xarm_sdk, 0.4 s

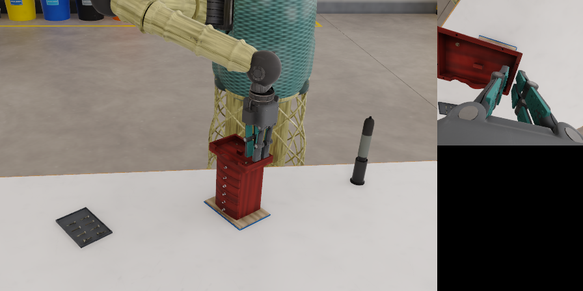R 725 -34 235, 0 0 -100, 75 67 0, 18. Base. Camera 1823 -92 854, -87 -4 -49, -6 100 3
arm.set_servo_cartesian([725.1, -34.4, 235.0, 179.9, 0.1, 131.7])
arm.set_gripper_position(136)
base.move(0.0, 0.0, 0.0)

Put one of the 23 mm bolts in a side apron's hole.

arm.set_servo_cartesian([736.9, -113.6, 252.4, 180.0, 0.0, 132.2])
arm.set_gripper_position(98)
base.move(-0.1, 0.0, 0.0)
